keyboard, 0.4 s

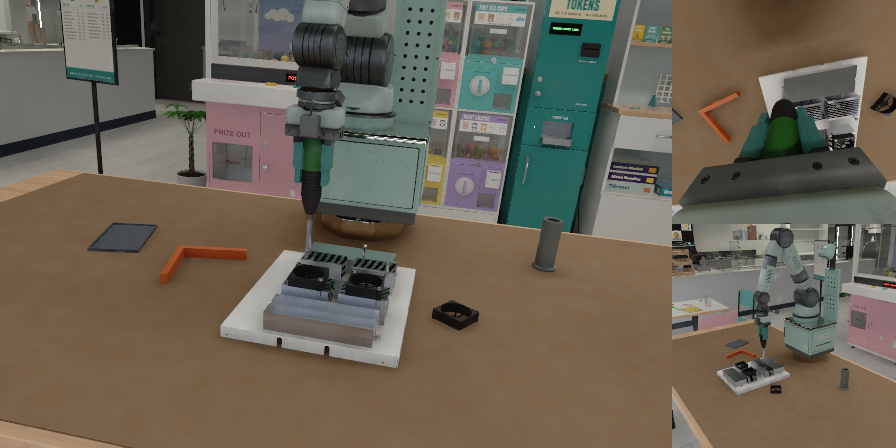R -26 244 948, 0 100 0, 98 0 -21, 37. Camera 428, 2 33 94, 100 -7 0

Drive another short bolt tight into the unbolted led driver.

> f2 x37
